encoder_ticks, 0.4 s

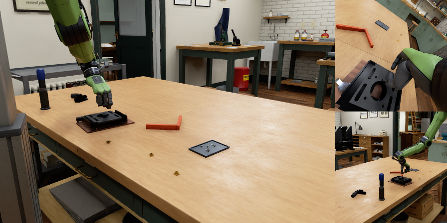R joints 15 17 56 -104 158, 345 -369 74, 3 -5 -100, -97 -25 -2, 3, tips 18 34 104, 19 59 105, 6 43 72, -10 40 64. Torso joints 908. Base. Camera -752 -219 389, 90 -34 -29, -35 -93 -1
2217,2237,2685,861,3842,3,18,34,104,19,59,105,6,43,72,-10,40,64,908,0,0,2048

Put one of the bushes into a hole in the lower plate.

2162,2241,2758,834,3833,12,17,27,106,17,67,107,7,44,75,-10,40,66,908,0,0,2048
